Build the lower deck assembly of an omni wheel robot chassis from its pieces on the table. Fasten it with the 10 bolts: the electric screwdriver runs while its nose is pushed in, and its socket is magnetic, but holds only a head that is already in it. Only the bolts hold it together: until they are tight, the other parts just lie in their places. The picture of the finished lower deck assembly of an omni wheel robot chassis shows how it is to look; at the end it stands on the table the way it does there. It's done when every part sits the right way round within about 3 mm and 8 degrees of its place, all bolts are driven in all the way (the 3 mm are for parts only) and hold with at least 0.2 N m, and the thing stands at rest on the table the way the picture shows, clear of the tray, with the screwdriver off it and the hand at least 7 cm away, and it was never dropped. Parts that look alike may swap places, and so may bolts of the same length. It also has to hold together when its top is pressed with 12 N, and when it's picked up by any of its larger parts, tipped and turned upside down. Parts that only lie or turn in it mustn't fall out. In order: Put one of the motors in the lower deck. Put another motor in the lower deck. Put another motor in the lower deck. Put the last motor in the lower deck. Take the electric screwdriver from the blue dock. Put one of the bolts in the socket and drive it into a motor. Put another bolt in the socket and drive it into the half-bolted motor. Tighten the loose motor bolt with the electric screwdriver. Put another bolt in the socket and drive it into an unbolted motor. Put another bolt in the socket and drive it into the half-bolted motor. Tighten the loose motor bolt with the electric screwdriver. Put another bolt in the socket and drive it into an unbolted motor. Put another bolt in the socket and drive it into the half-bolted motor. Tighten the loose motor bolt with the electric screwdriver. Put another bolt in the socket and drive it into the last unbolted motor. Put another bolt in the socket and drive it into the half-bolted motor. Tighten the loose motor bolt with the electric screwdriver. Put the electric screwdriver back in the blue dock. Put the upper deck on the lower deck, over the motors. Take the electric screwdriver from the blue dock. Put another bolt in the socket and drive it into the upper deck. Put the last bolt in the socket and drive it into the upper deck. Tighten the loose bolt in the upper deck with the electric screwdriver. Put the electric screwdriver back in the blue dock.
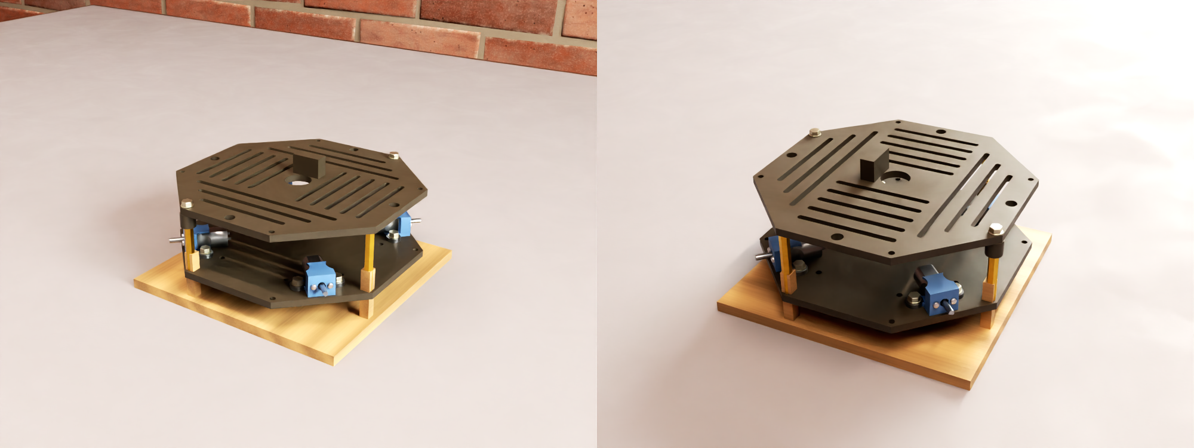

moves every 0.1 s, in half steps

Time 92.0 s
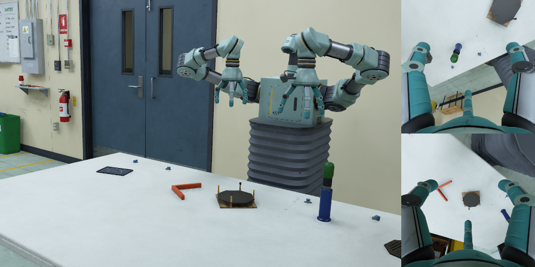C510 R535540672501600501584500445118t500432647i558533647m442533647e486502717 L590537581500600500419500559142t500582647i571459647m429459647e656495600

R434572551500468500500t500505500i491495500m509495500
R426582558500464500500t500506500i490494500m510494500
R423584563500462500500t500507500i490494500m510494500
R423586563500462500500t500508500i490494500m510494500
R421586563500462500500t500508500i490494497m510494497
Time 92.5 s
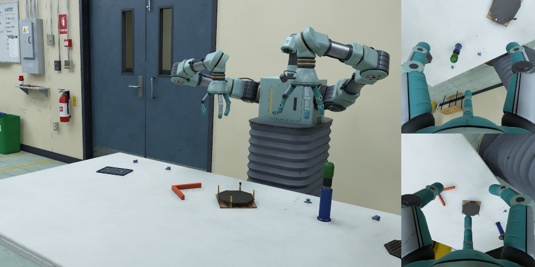C510 R520556682501600501594499467089t500443647i543525647m457525647e479513736 L590537582500600500419500559142t500582647i571459647m429459647e656495600

R421584563500462502500t500508500i490494493m510494493
R421584563500460502500t500508500i490494490m510494490
R421584563500460502500t500509500i489494489m511494489
R422586561500460500500t500512493i490494492m510494492
R422588559500462500500t500512490i495498496m505497496
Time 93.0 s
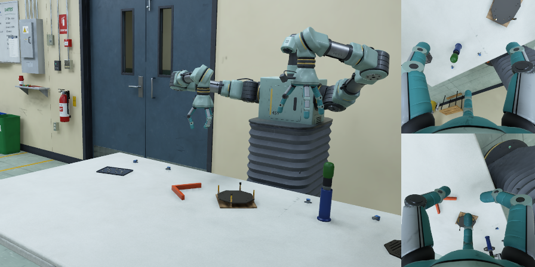C510 R504573694501600500600499493053t500457645i527515634m473515634e477524758 L590537582500600500419500559142t500582647i571459647m429459647e656495600

R421588557500462502500t500512487i498499498
R420588559500462502500t500511492i498499500m502499500
R420588561500462502500t500509496
R420586561500462502500t500503502i494497497m506497497
R420584559500462502500t500505499i485491491m515492491
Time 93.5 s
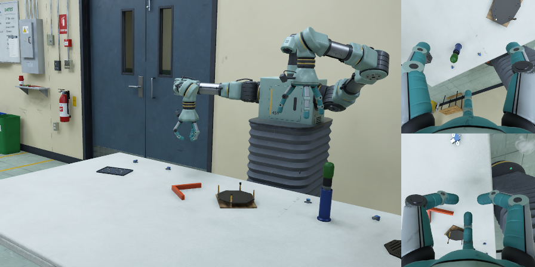C510 R490589704501600500599498516038t500473633i523514633m477513633e481531776 L589537582500600500419500559142t500582647i571459647m429459647e656495600

R418584558500460502500t500512493i478487484m522487484
R418586558500460502500t500501498i504502503m496502503
R422586559500462502500
R426584560500464502500
R435576553500468502500i507504503
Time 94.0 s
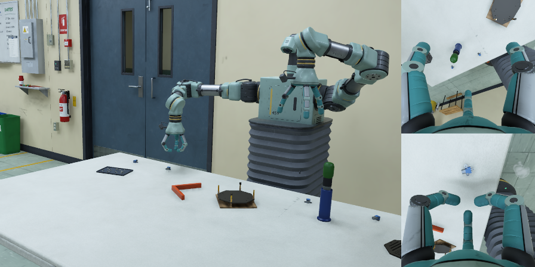C510 R474607715501600500591499542028t500475632i518510631m482510631e484535785 L589537582500600500419500559142t500582647i571459647m429459647e656495600

R447566543500472502500
R464550530500480502500m499501500
R480536519
hold
R499508504500498500500
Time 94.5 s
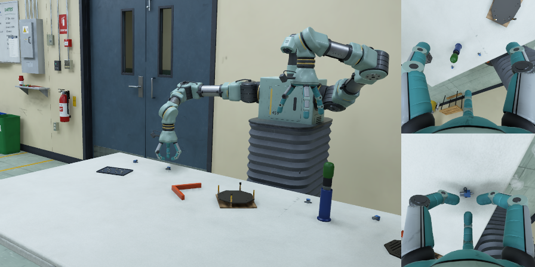C510 R465619722501600500583499555035t500474632i522513632m478513633e485537787 L589537582500600500419500559142t500582647i571459647m429459647e656495600

hold
hold
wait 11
R502498500
R504504503
R506512503
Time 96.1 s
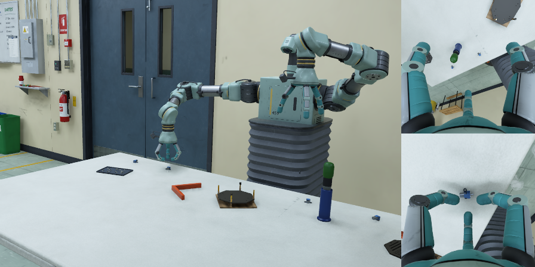C510 R465620722501600500583499556035t500474632i522513632m478513633e485537786 L589537582500600500419500559142t500582647i571459647m429459647e656495600

R506526503
R506536503
R506542503
R505540505
R506534503
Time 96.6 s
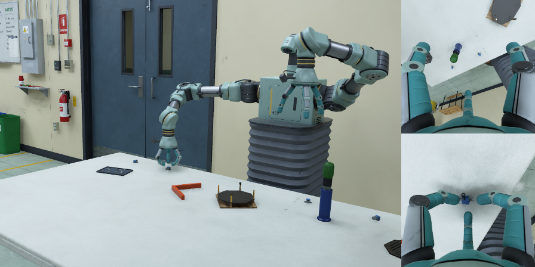C510 R465627723501600500583499555035t500474632i522513632m478513633e485539785 L589537582500600500419500559142t500582647i571459647m429459647e656495600

R504526503
R504516501
hold
hold
R502498500
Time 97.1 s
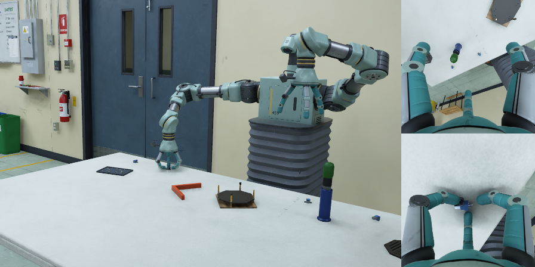C510 R466631723501600500583499555035t500474632i522513632m478513633e484540784 L589537582500600500419500559142t500582647i571459647m429459647e656495600

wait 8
Rt500505500i496498500m504498500
hold
Rt500505500i496498500m504497500
Rt500503500i496498500m504497500
Rt500503500i496498500m504497500
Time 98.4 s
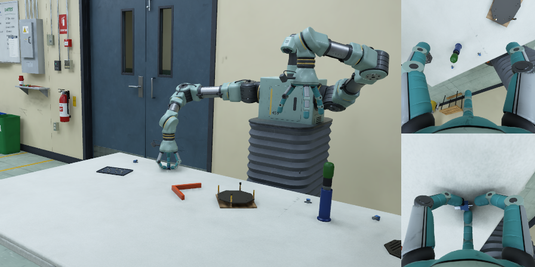C510 R466631723501600500583499555025t500480632i518510633m482510633e484540784 L589537582500600500419500559142t500582647i571459647m429459647e656495600

Rt500503500i496498500m505498500
Rt500503500i496497500m505498500
Rt500504500i496497500m505498500
Rt500504500i496497500m505497500
Rt500499500i495498500m500499500
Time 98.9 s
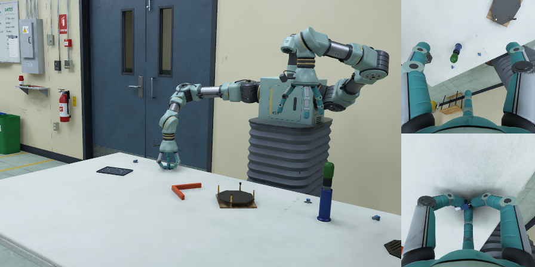C510 R466631723501600500583499555014t500484633i513507633m488508634e484540784 L589537582500600500419500559142t500582647i571459647m429459647e656495600

Rt500501498i497499498m503497497
Rt500505496i494497495m507495494
Rt500508495i491495492m512494491
hold
Rm511493492
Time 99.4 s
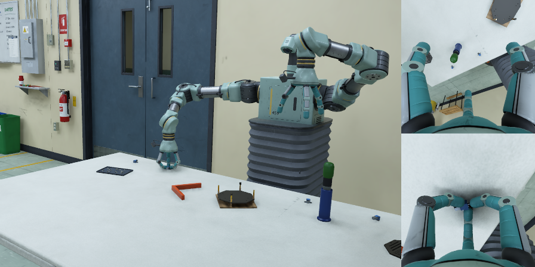C510 R466631723501600500583499555013t500484632i511506632m488507633e484540784 L589537582500600500419500559142t500582647i571459647m429459647e656495600

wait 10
Rm511493491
hold
hold
hold
hold
hold
hold
hold
R504492501
R504486501
R504476499
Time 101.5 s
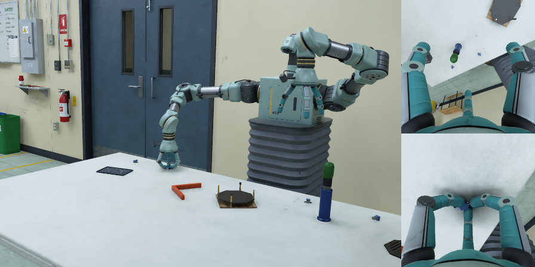C510 R466630723501600500583499555013t500484632i511506632m488507633e484540784 L589537582500600500419500559142t500582647i571459647m429459647e656495600

R507462493
R517452485500502500500
R532448469500504500500
R548450450500506500500e487490471
R564454426500508500500i492494493
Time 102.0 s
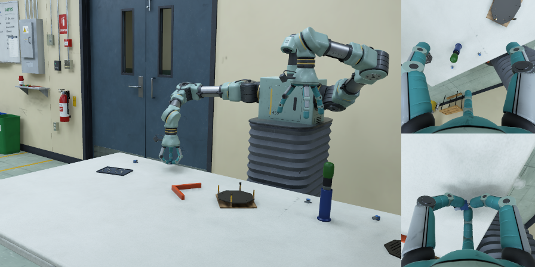C510 R469623719501600500584499554012t500484632i511506632m488507633e484538784 L589537582500600500419500559142t500582647i571459647m429459647e656495600

R575460410500510500500
R585464402500512500500
R588468398500512500500i491495493e469502401
R592470399500512500500
R592474399500512500500
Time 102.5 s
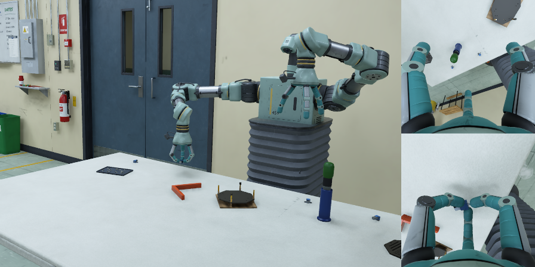C510 R485616700501600500588499548012t500484632i511506632m488507633e479538769 L589537582500600500419500559142t500582647i571459647m429459647e656496600

R591476401500512500500
R589480400500512500500
R589484400500512500500
R590486398500512500500
R590486396500512500500m511492491
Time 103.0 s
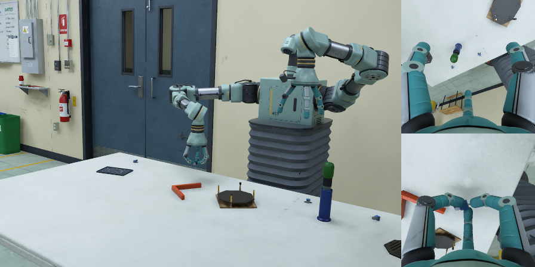C510 R502613680501600501592499540012t500484632i511506632m488507633e476540744 L589537582500600500419500559142t500582647i571459647m429459647e656496600

R592488397498512500500
R594488397498512500500
R594486397498512500500
R594486399500512500500
R590486398500512500500
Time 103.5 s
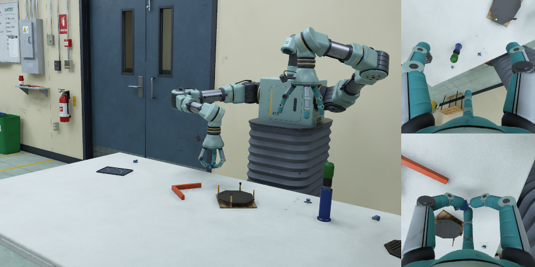C510 R520611659500600500595500533012t500484632i511506632m488507633e481542718 L590537582500600500419500559142t500582647i571459647m429459647e656496600

R592492399500512500500
R592494397498512500500
R594498397498512500500
R592500399498512500500
R586508406498510500500
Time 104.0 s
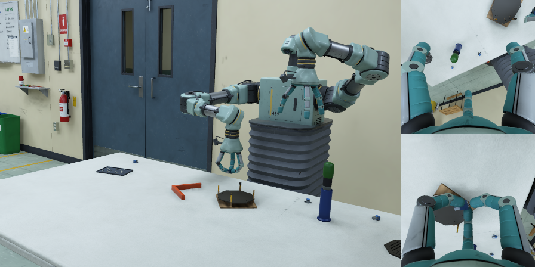C510 R537610639500600501597500525012t500484632i511506632m488507633e494544694 L590537581500600500419500559142t500582647i571459647m429459647e656496600

R576516416498510500500
R558530435498508500500
R541542455
R523550474
R510550488i492495494
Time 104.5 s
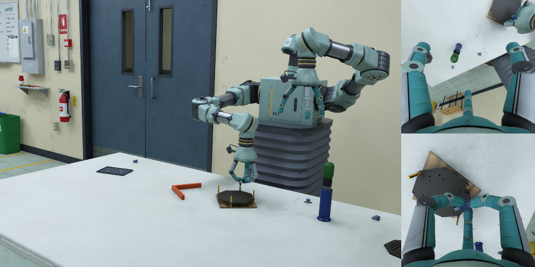C510 R549616626500600500598500520012t500484632i511506632m488507633e506549681 L590537581500600500419500559142t500582647i571459647m429459647e656496600

R503540496
R500528500
hold
hold
hold
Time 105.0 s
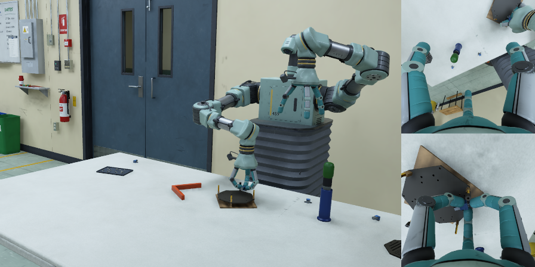C510 R549622625500600500598500520012t500484632i511506632m488507633e507553681 L590537581500600500419500559142t500582647i571459647m429459647e656496600

hold
hold
R500498502500502500500
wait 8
Rm511491491
hold
Ri493495494
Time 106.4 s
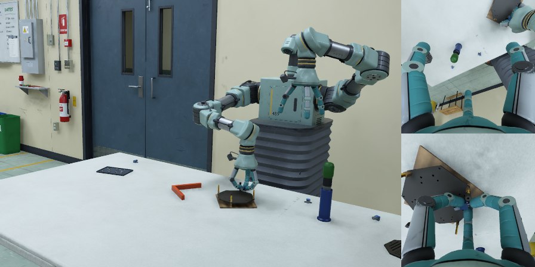C510 R549623625500600500598500519012t500484632i511506632m488507633e507553681 L590537581500600500419500559142t500582647i571459647m429459647e656496600

hold
hold
hold
hold
Rt500508495
hold
hold
hold
hold
hold
Ri493496495
hold
hold
Rm511491490
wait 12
R501500504500504500500
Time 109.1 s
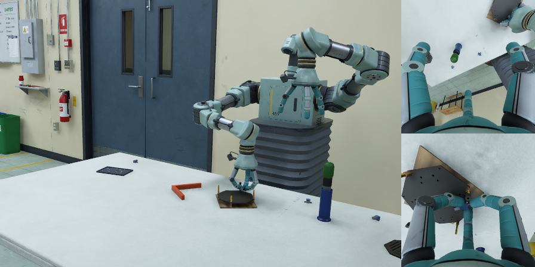C510 R549623625500600500598500519012t500484632i511506632m488507633e507553681 L590537581500600500419500559142t500582647i571459647m429459647e656496600

R503502507500508500500
R505508507500514500500
R509512508500520500500
R507512505500518500500
R505508505
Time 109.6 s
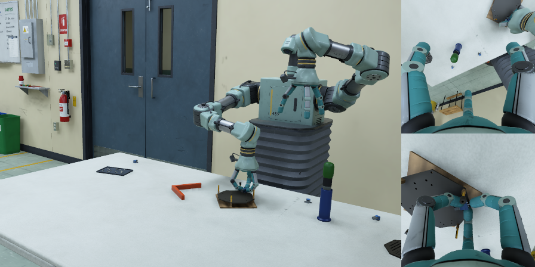C510 R550625625500600500600500509012t500484632i511506632m488507633e508555681 L590537581500600500419500559142t500582647i571459647m429459647e656496600

R503504505500506500500m511490490
Rt500506496i495497496m509492492
Rt500502499i498499499m504497498
R500498502t500499500i501500500m499500500
Rt500498500i502501500m498501500
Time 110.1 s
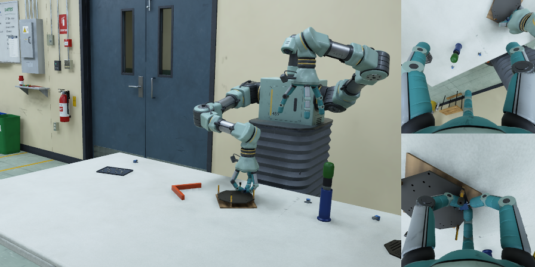C510 R551625626500600500600500507013t500483632i512506632m488507633e508556681 L590537581500600500419500559142t500582647i571459647m429459647e656496600

Rt500496500i503502500m497502500
Rt500496500i504503500m496502500
Rt500492500i509506500m491505500
Rt500494500
Ri506504501
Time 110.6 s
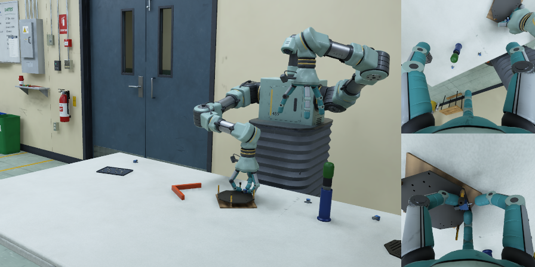C510 R550625625500600500600500507032t500474632i520511632m479512633e508556681 L590537581500600500419500559142t500582647i571459647m429459647e656496600

hold
hold
hold
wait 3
R499492504
R501486504
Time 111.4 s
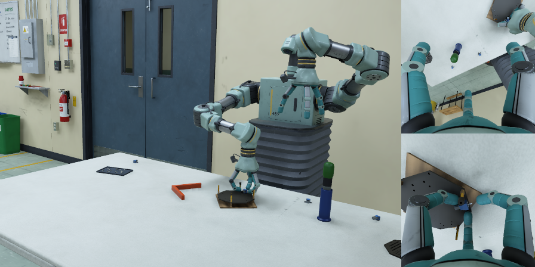C510 R550625626500600500600500507035t500474632i522512633m478513633e508556681 L590537581500600500419500559142t500582647i571459647m429459647e656496600

R501472504
R502460502
R500450502
R500446502
R499454504
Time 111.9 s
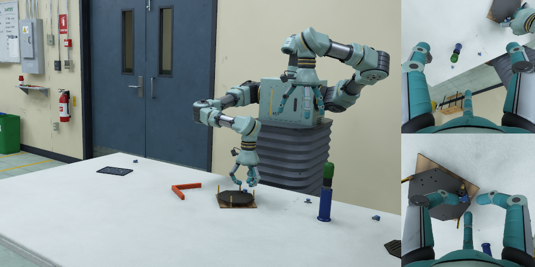C510 R551617626500600500600500507035t500474632i522512633m478513633e507552680 L590537581500600500419500559142t500582647i571459647m429459647e656496600

R502464502
R501478504
hold
hold
hold
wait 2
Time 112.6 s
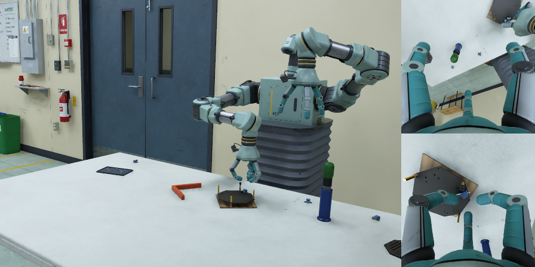C510 R551614626500600500600500507035t500474632i522512633m478513633e507549680 L590537581500600500419500559142t500582647i571459647m429459647e656496600

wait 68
R500496502 L499498504t500496500i496502500m504502500
R500492502 L501506508500502500500t500488500i489506500m511506500
R500484502 L504518513500506500500t500488500i490506500m510506500
R497472504 L512540523500512500500t500490500i491506500m509506500
R492460509 L519560532500520500500t500494500i491506500m509506500
R480454521 L525582543500526500500t500495500i490506500m510506500
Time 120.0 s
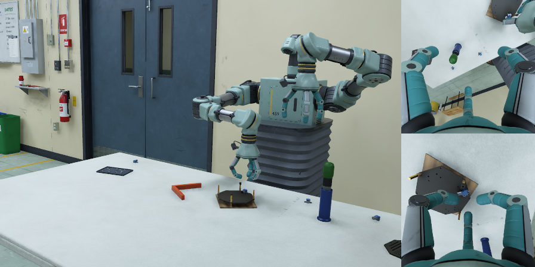C510 R550611626500600500600500507035t500474632i522512633m478513633e506547680 L591542584500600500422500563117t500567647i557467647m443467647e659499598

R463452536 L527598552500532500500t500495500i490505500m510505500
R441456556 L530608558500534500500t500494500i490505500m510505500
R424464572 L530612558500536500500t500493500i490505500m510505500
R409472585 L532614557500536500500t500492500i490506500m510506500
R404478592 L535616555500536500500t500491500i490506496m510506496
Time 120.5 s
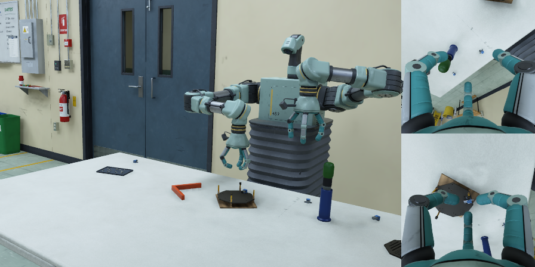C510 R539603636500600500600500507035t500474632i522512633m478513633e495541691 L597564594500600500439500579087t500557647i542475647m458475647e667512595

R404480594 L539616554500536500500t500491499i490506491m510506491
R406480593 L539616554502536500500t500491499i489506487m511506487
R404480592 L535618555502536502500t500490497i490506490m510506490
R402480592 L530620556502536502500t500488492i491505494m509505494
R402480592 L530618558500536500500t500488490i497502498m503502498
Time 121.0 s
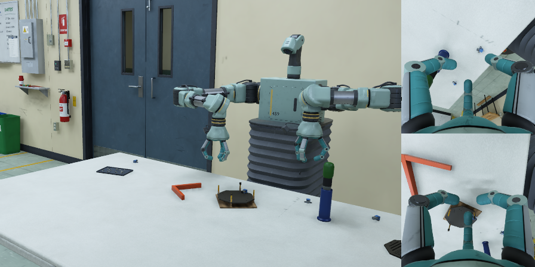C510 R520600654501600500600499507035t500474632i522512633m478513633e482538714 L604587604500600500460500592052t500541643i526485634m474485634e674525594

R402480592 L532616559500536500500t500488489i497502499m503502499
R402478592 L534614557500536500500t500490494
R403478588 L533610553500534500500t500494498
R412480582 L528600546500530500500t500500503i492505496m508505496
R422480571 L521586538500524502500t500493498i483510490m517510490
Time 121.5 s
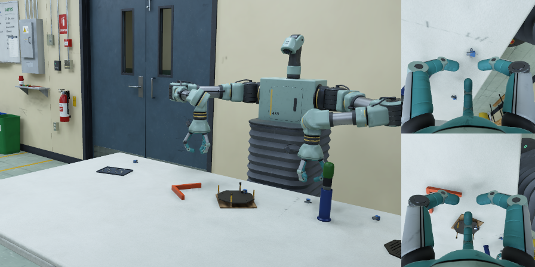C510 R501596671501600500600499507035t500474632i522512633m478513633e476534738 L610610614501600500483500599036t500528634i522488632m478488632e676537594

R441484554 L515562527500516502500t500485491i477513482m523513482
R460488540 L511542518500510502500t500499498i506496504m494496504
R478494522 L506522509t500505501i514492509m486492509
R490496512
hold
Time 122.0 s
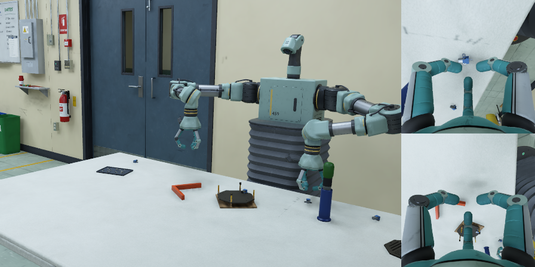C510 R492594679501600500600499507035t500474632i522512633m478513633e476533748 L612619618500600500490500600032t500525632i520489632m480489632e676543594

hold
hold
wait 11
L502502502
L502510502
L502522502
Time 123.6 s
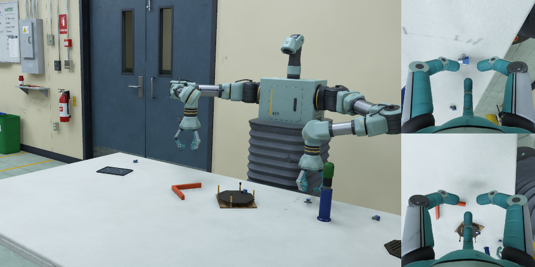C510 R492594679501600500600499507035t500474632i522512633m478513633e476533748 L612620618500600500490500600036t500526632i522487633m478487633e676543594

L502534502
L502542502
L502546500
L502542500
L502532502
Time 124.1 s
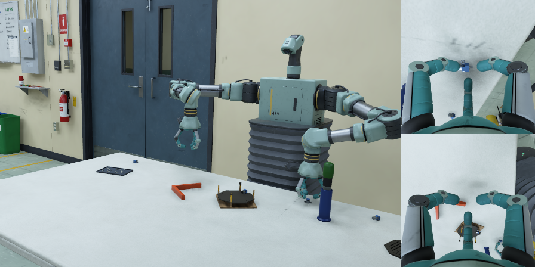C510 R492594679501600500600499507035t500474632i522512633m478513633e476533748 L612628618500600500490500600036t500526632i522487633m478487633e675548595

L502522502500502500500
hold
hold
L502500502
hold
hold
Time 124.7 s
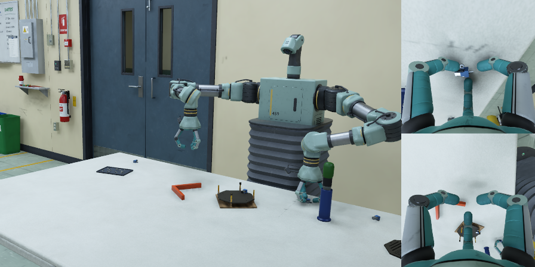C510 R492594679501600500600499507035t500474632i522512633m478513633e476533748 L612631618500600500491500600036t500526632i522487633m478487633e675549595

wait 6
Lt500496500i498501500m502501500
Lt500494500i496502500m504502500
Li496502500m504502500
Lt500496500i496502500m504502500
Lt500497500i496502500m504503500
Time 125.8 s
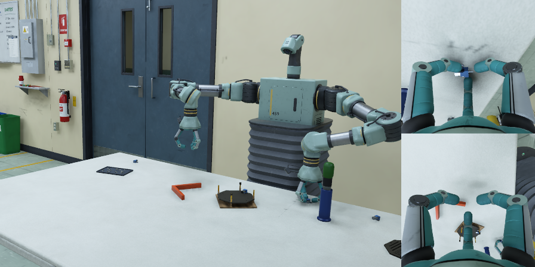C510 R492594679501600500600499507035t500474632i522512633m478513633e476533748 L612631618500600500491500600026t500520632i518489633m482489633e675549595

Lt500497500i496503500m504503500
Lt500497500i496503500m504503500
Lt500497500i495503500m505502500
Lt500496500i495502500m505502500
Lt500496500i499500500m501500500
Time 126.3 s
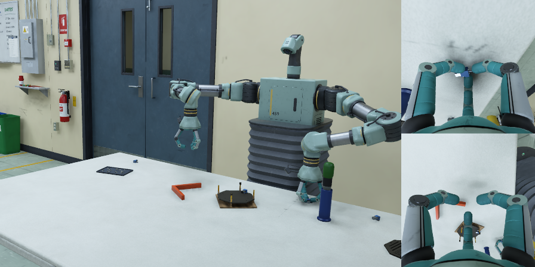C510 R492594679501600500600499507035t500474632i522512633m478513633e476533748 L612631618500600500491500600015t500516633i513493633m487493633e675549595

Lt500496500
Lt500500499i497501498m503501498
Lt500498497i492504495m508504495
Lt500495496i489506493m512506493
Lt500493496i488506492m513507491
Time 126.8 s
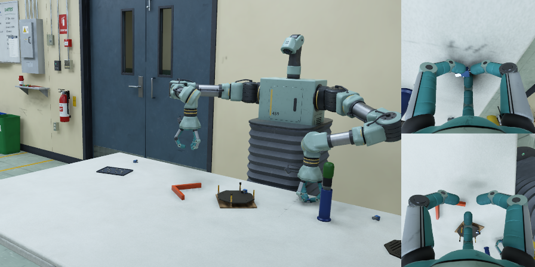C510 R492594679501600500600499507035t500474632i522512633m478513633e476533748 L612631618500600500491500600012t500513631i513494633m487493633e675549595

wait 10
Li488503492
hold
hold
Lm513505492
hold
hold
Lt500496497
hold
hold
hold
hold
hold
hold
L502494500
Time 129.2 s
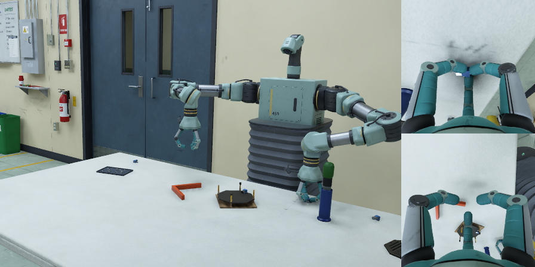C510 R492594679501600500600499507035t500474632i522512633m478513633e476533748 L612631618500600500491500600010t500511631i513496632m487494633e675549595

L502486500
L502476500500498500500
L496466501500496500500
L483458503500492500500
L457454504500484500500
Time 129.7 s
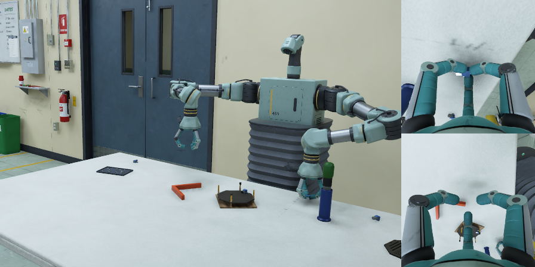C510 R492594679501600500600499507035t500474632i522512633m478513633e476533748 L611627618500600500489500599010t500511631i513496632m487494633e674547594

L431456508500474500500
L403464507500464500500i487502492
L384470509500456500500
L372476509500452500500
L370480511500450500500
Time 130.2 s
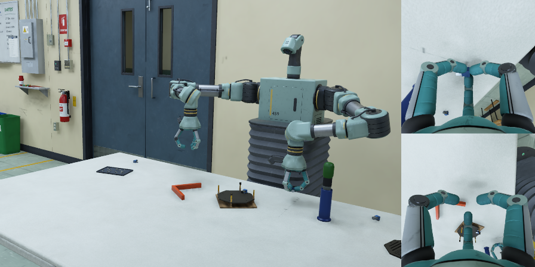C510 R492594679501600500600499507035t500474632i522512633m478513633e476533748 L593620619500600500466500594010t500511631i513496632m487494633e656547592

L368480509500448500500
L367478506500448502500
L367478506500448502500
L366480508500448502500
L366480508500448502500
